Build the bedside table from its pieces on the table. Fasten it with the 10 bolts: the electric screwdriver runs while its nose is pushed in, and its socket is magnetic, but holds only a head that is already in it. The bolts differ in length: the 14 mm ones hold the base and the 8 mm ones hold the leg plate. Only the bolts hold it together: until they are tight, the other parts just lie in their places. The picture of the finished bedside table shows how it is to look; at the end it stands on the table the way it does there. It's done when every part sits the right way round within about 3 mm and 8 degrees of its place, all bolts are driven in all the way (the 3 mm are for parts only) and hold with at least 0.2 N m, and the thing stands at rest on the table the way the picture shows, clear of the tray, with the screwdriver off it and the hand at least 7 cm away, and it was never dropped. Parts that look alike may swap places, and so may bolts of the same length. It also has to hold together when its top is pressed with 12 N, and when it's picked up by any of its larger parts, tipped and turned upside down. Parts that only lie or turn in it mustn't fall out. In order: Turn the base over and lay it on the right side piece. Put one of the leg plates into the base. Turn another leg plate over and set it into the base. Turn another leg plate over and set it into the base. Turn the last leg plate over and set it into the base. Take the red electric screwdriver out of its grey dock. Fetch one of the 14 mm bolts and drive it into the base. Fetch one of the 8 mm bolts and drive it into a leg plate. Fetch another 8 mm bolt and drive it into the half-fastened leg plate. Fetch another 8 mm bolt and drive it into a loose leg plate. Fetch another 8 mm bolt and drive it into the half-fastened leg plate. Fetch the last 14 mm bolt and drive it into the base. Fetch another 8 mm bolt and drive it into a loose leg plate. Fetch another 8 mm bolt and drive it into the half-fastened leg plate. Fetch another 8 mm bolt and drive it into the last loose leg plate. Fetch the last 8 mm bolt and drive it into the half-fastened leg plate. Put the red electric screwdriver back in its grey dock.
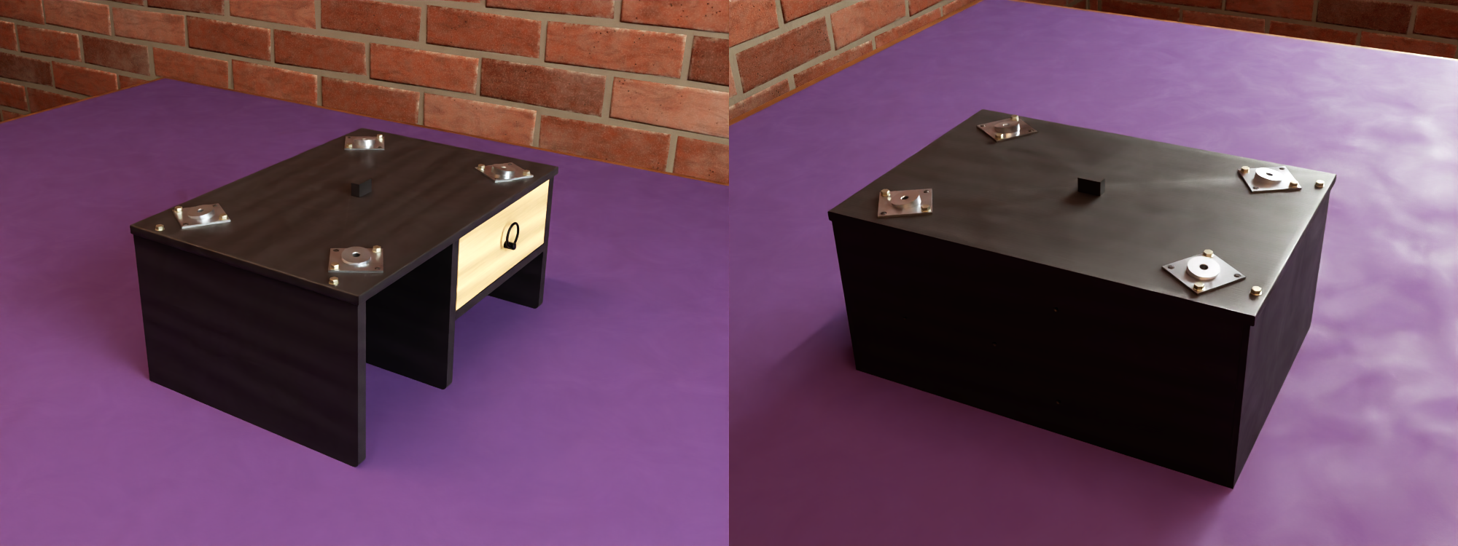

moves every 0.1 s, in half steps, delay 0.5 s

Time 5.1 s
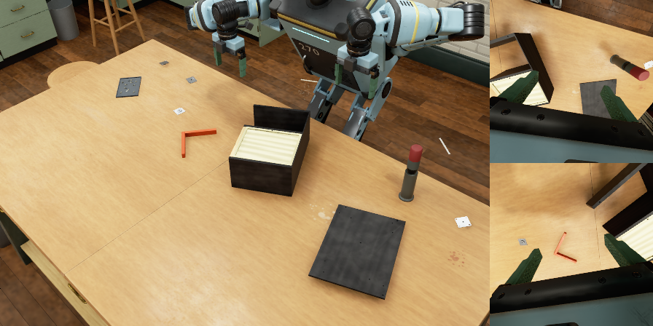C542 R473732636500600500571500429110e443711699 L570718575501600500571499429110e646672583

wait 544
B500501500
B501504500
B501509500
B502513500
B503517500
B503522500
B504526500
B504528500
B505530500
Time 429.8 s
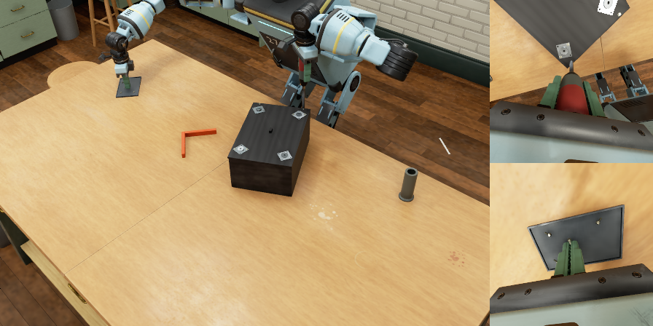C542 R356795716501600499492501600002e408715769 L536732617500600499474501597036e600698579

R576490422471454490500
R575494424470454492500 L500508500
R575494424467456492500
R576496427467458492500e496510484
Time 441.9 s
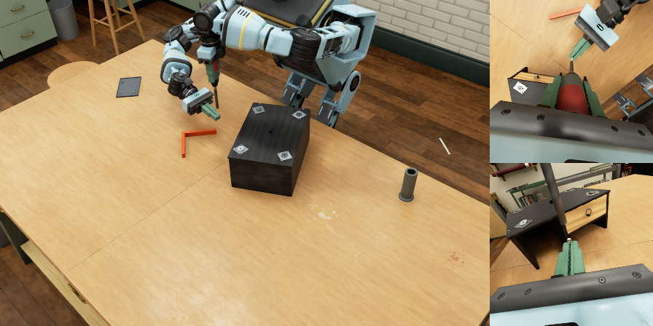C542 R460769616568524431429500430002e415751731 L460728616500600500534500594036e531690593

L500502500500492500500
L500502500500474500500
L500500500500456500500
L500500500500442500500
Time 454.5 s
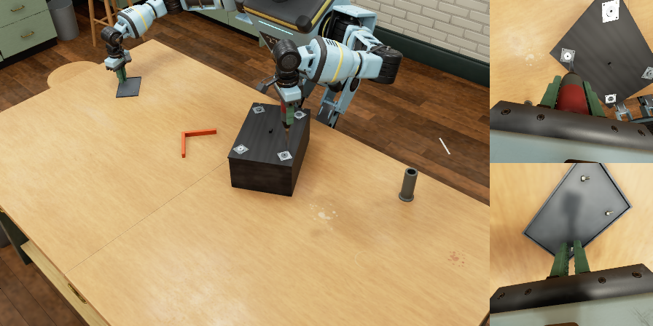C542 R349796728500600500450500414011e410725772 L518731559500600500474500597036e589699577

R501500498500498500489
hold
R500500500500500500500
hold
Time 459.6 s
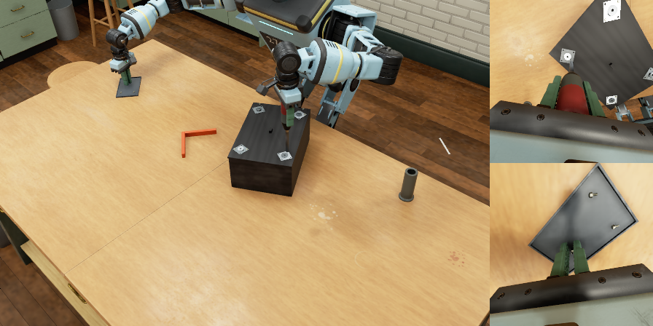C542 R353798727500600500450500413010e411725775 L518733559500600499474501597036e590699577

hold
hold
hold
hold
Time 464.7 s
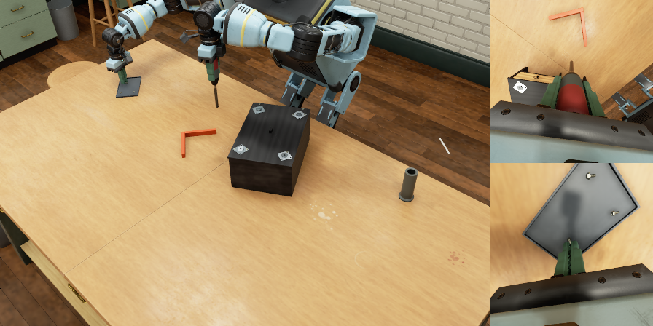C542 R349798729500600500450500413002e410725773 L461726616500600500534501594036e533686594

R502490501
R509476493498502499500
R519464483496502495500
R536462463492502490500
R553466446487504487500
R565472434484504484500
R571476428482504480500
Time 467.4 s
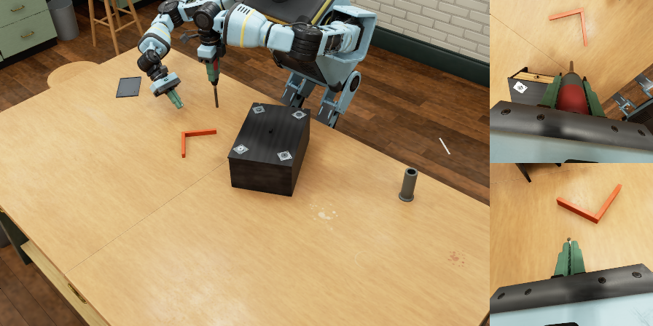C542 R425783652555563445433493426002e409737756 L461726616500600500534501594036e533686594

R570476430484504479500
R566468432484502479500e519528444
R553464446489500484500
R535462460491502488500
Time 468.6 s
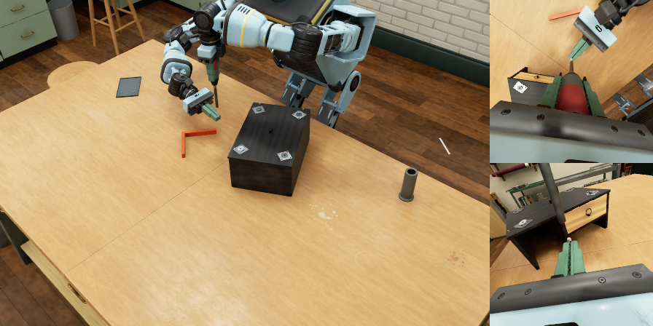C542 R460768616568524431429500430002e415750730 L461726616500600500534501594036e533686594

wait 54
L500502500
L500508500
L501518498
L501524498
L501526498
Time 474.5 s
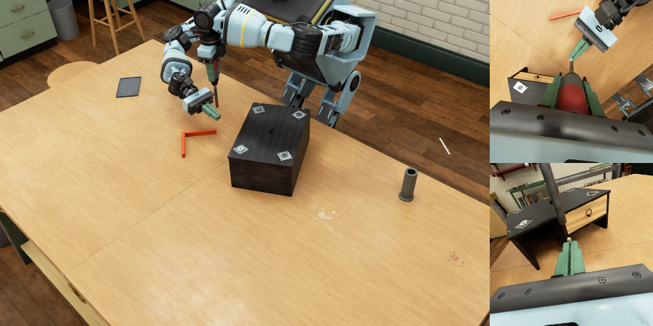C542 R460768616568524431429500430002e415750730 L461726616500600500534501594036e533686594

L500520500
L500512500
L500506500
L500502500501492498500
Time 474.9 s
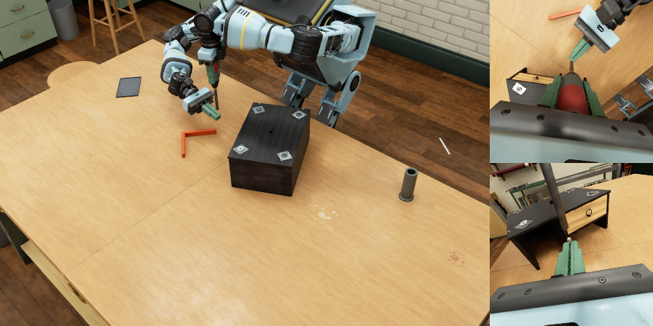C542 R460768616568524431429500430002e415750730 L461730616500600500534501594036e533688593

R500498500 L500500500500474500500
L502500501500454500500e502488504
R500498500498500499500 L502500501500440500500
L499498502500434500500
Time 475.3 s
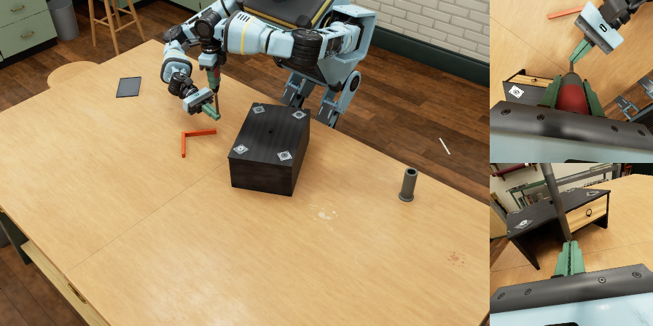C542 R460769616568525431429500430002e415750730 L461733616500600500534501594036e533690592

L499498502500432500500
L499500502500430500500
L499498502500432500500
L499498502500432500500
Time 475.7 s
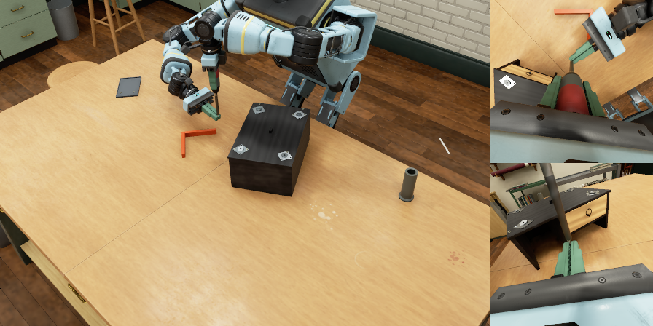C542 R460769616568524431429500430002e415751730 L461734616500600500503500600036e533688593

L501498503500430500500
R500500500 L502498501500430500500e503482507
L500498500500432500500
L499498502500432500500
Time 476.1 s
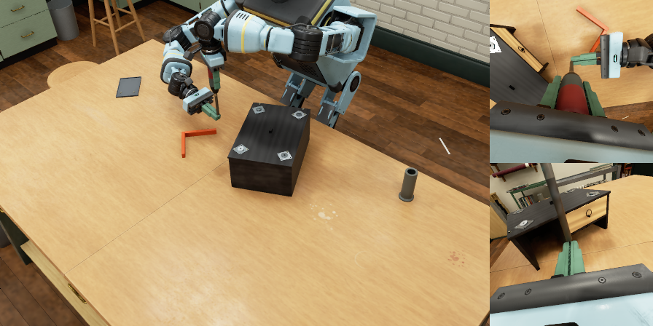C542 R460768616568524431429500430001e415751730 L461734616500600500452500588036e533686593

L497498501498430499500
L497500501500432500500
L500500500500436500500
L500500500500446500500
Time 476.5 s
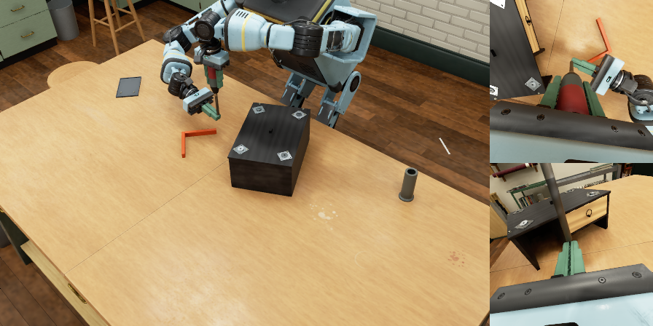C542 R460768616568524431429500430002e415751730 L460734616500600500414500552036e534683594

L500500500500462500500
L500500500500478500500
L500500500500490500500
hold
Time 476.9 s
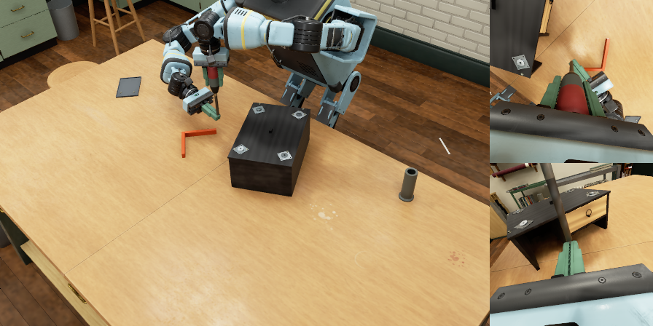C542 R460768616568524431429500430002e415751730 L460734617500600499400500503036e534681596

hold
hold
hold
hold
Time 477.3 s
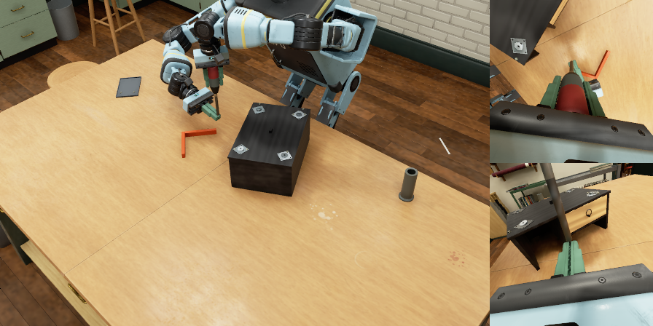C542 R460769616568524431429500430002e415751730 L460734617500600499401500483036e534680596

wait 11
R500498500498500499514
R500500500500500500500
hold
hold
hold
R498498503 L500494500
R493498508500500500497 L500488500
R484496519501498503507 L500476500
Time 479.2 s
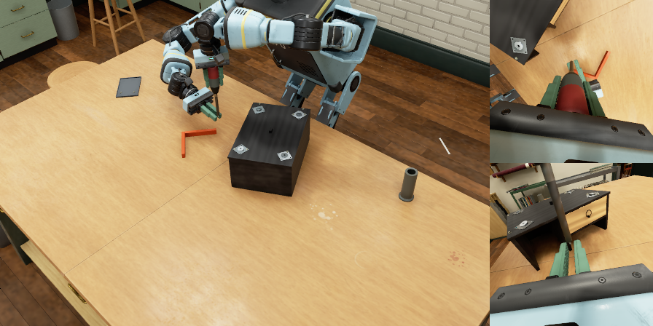C542 R460768616568524431429500430016e415751730 L460734617500600500401500483036e534680596

R473496530500498507500 L499462502
R456496543501496514500 L505456496500504500500
R443498557502494524500 L514460485500510500500
R433500565504492533500 L529470463500522500500e531488483
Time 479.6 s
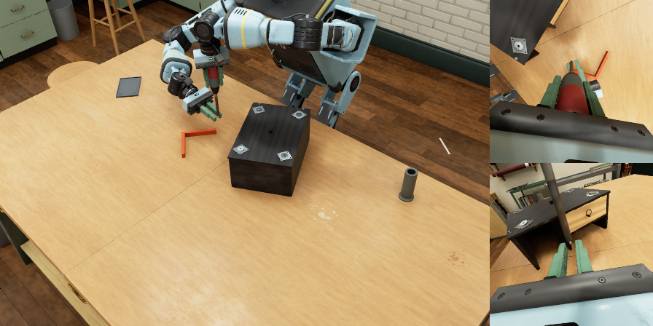C542 R459768616568524431429500430015e414751731 L460733617500600500401500483036e534680596

R428504567505490535500 L546484446500536500500
R424506566505488538500 L557494431500544500500
R424510569505486538500 L561500425500548500500
R423506571506486536500e492460542 L563496421500552500500
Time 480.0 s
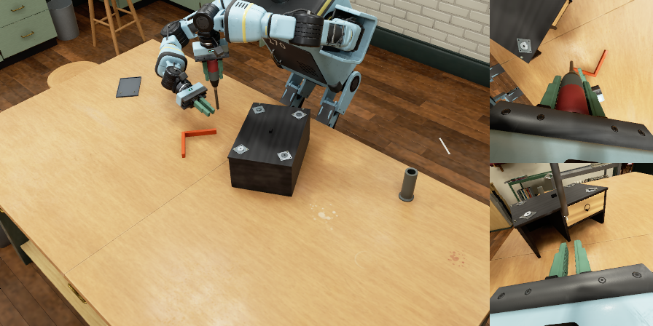C542 R450767626567532433431492428013e411746740 L461725615500600500401500486036e536677597

R424506569507486535500 L565498418498552499500
R424506569507484535500 L565500418498552499500
R424506569509482536500 L565500422501552498500
R426508570509480536500 L563498421500552500500
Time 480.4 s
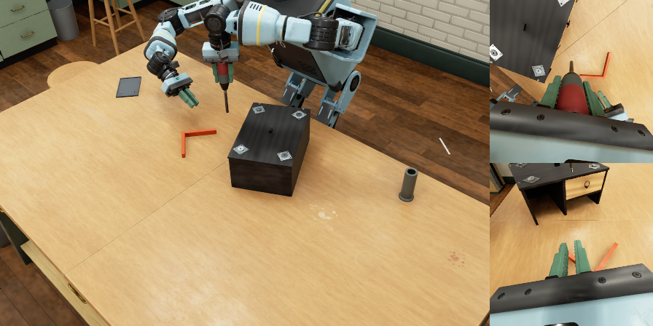C542 R433769641560553440442477422013e408737751 L473723601500600500402500518036e548679589

R426512570510480534500 L564496419500552500500e558516485
R424512569511480532500e498476522 L566496420500552500500
R423510571512478530500 L564498419500552500500e552516491
R421508570512476530500 L564498424498550499500
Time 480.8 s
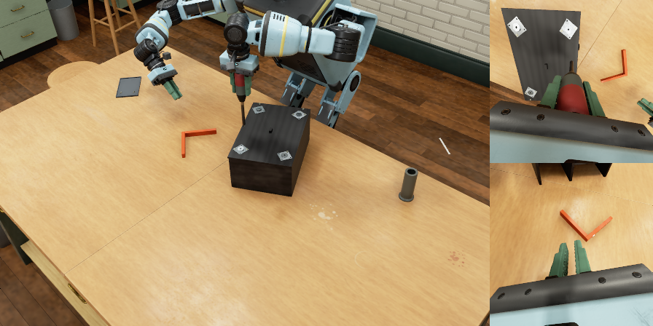C542 R417770656550571450460468414013e407730759 L487723583500600500417500555036e562684582

R421510570512476530500 L560498426498548499500
R423520571513478529500 L549510441500540500500
R423518571514476527500 L533516457500528500500
R423522571517476526500 L517522475500516500500
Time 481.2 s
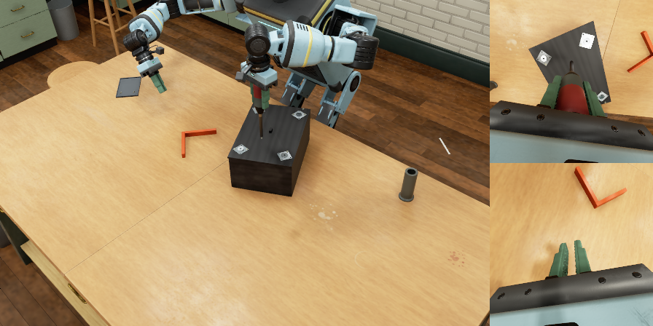C542 R400773672537585463482467407013e407725764 L502724565500600500444500583036e574689579

R423526571519476527500 L505524491
R426532570517474526500 L501516498500502500500
R427538564516476524500 L502506501
R441544553517480519500
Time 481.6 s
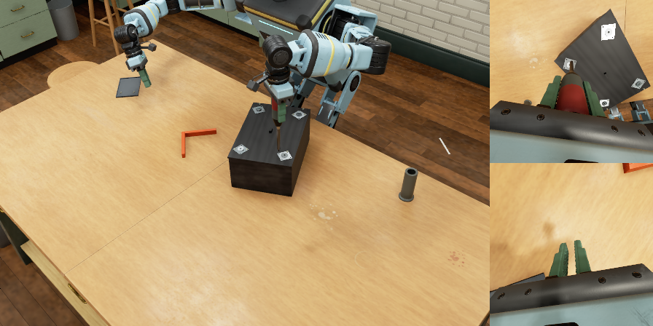C542 R383776688523595477506475403013e408723767 L513725552500600500471500596036e581692578

R458544536514484515500
R477534519508490510500
R491522507
R499512502 L500498500
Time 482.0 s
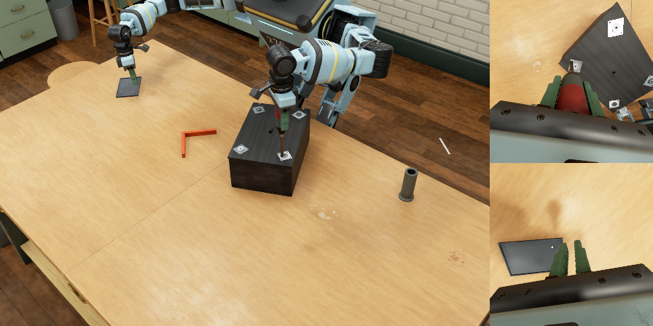C542 R366783703507599493528491404013e408723768 L514729550500600500474500597036e582694577

hold
hold
hold
hold
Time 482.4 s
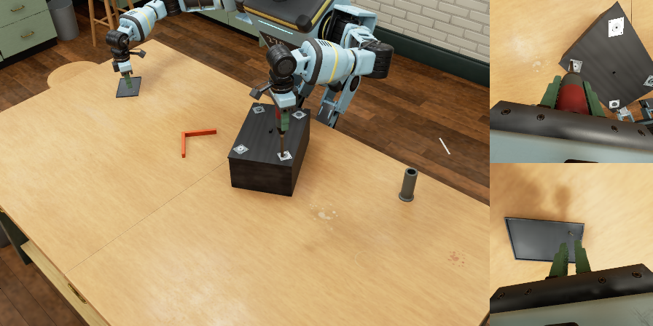C542 R360790708500600500536500407013e408725767 L514729550500600500474500597036e583694577

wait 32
R503504499500498500500 L499498502
R506510501500496500500
R510516503500492500500 L499500502
R510518503500492500500 L500502500
R508518502499494502500 L500504500
R508516502499496502500 L500504500
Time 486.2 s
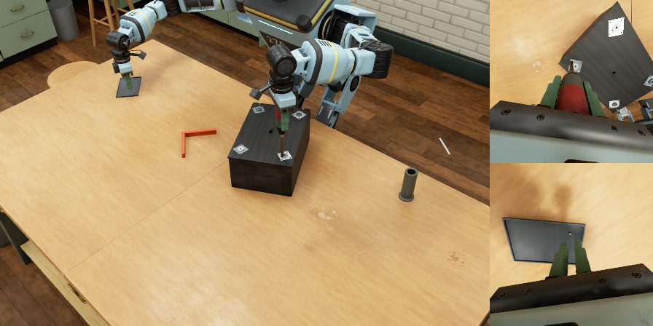C542 R360791708500600500536500407013e408725767 L514729550500600500474500597036e582694577

R504514500500498500500 L500504500
R501510498 L500506500
R501508498 L500506500
L500504500
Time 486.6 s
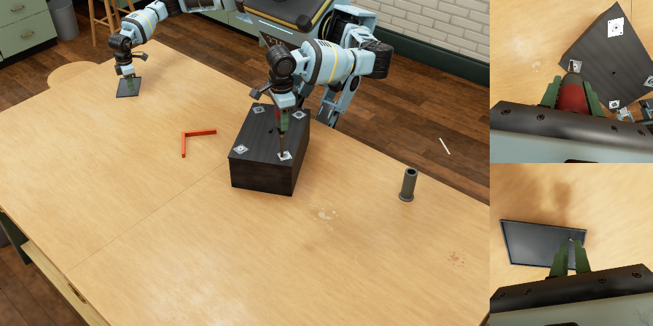C542 R362794708500600500540500409013e409726769 L513730550500600500474500597036e583694577

R499502502
R499502502500500500487
L500504500
hold
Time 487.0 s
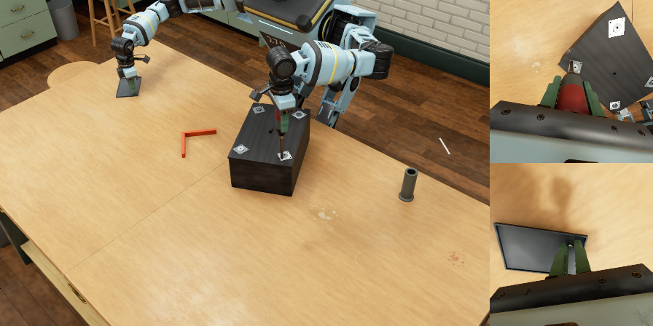C542 R363797708500600499542500409013e409727769 L513732550500600500474500597036e583695577

hold
hold
hold
hold
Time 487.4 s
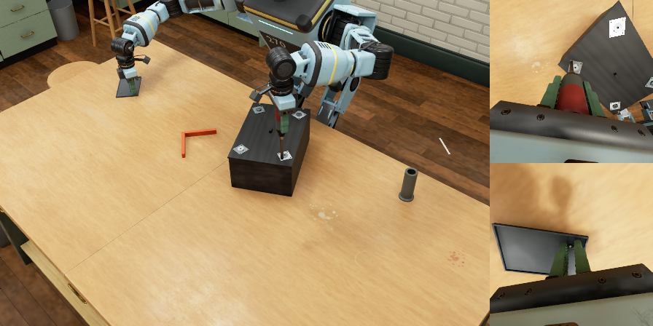C542 R363798709500600499542500409006e409727769 L513732550500600500474500597036e583695577

R500500500
R500498500
R500494500
R497490501
R496490502
R495492504
R494500506
R495508504
R499510502
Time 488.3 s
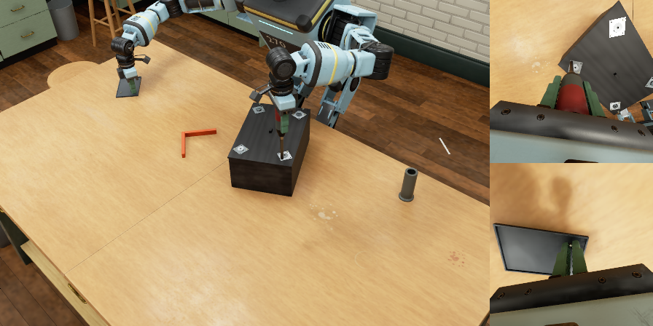C542 R363797709500600500542500409006e409727769 L513732550500600500474500597036e583695577

R500508500
R501506498
hold
hold
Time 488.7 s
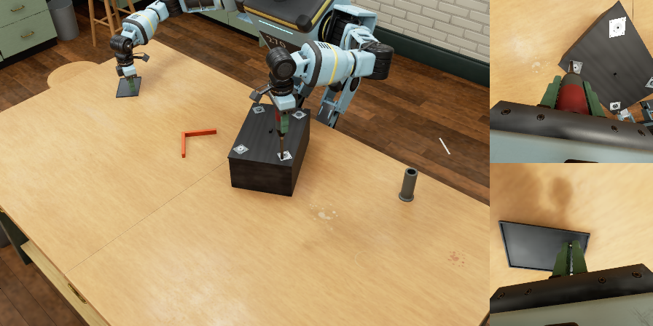C542 R362796710500600499542500409006e409727769 L513732550500600500474500597036e583695577

hold
hold
hold
hold
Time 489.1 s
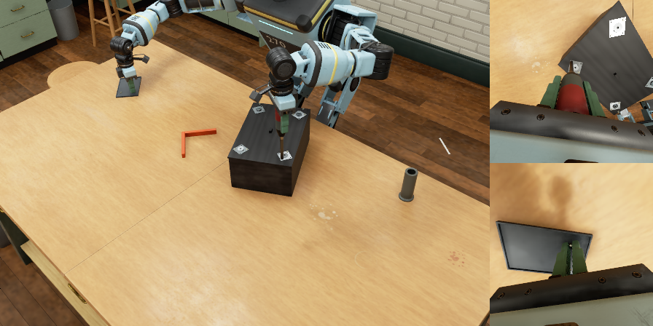C542 R362798710500600499542500409006e409727769 L513732550500600500474500597036e583695577

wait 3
R500500500500500500514
R500500500500500500504
hold
L500506500
L500508500
L499510502
L500510500
hold
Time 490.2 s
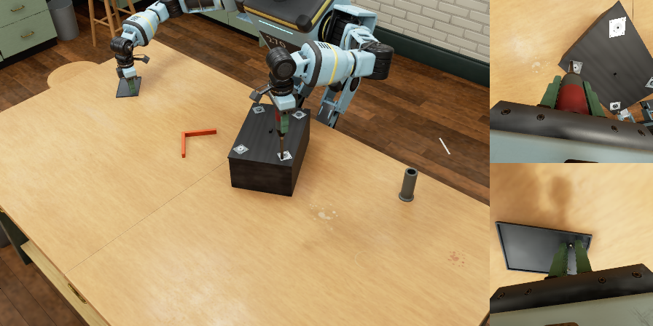C542 R362798710500600499542500409010e409727769 L513732550500600500474500597036e583695577

L500508500
hold
hold
L500508500
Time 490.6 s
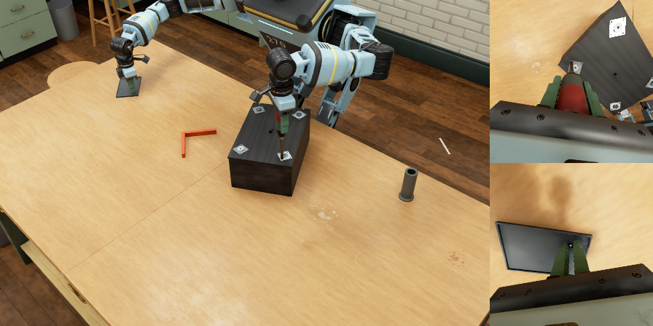C542 R362798710500600499542500409010e409727769 L513732551500600499474501597036e583695577

hold
hold
L500508500
hold
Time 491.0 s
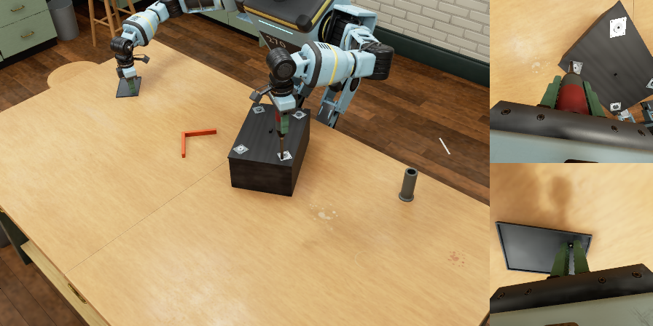C542 R362798710500600499542500409010e409727769 L513732550500600499474501597036e583695577

hold
L500508500
hold
L500508500
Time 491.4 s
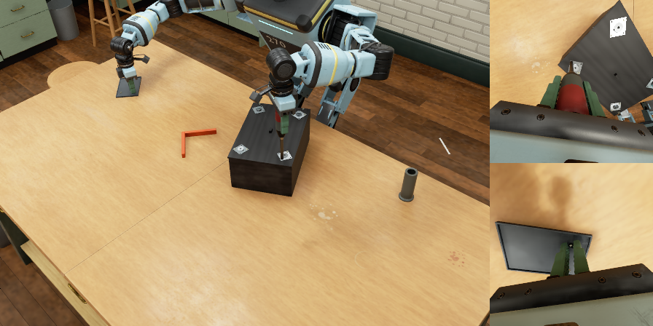C542 R362798710500600499542500409010e409727769 L513732550500600499474501597036e583695577

L500510500
hold
hold
hold
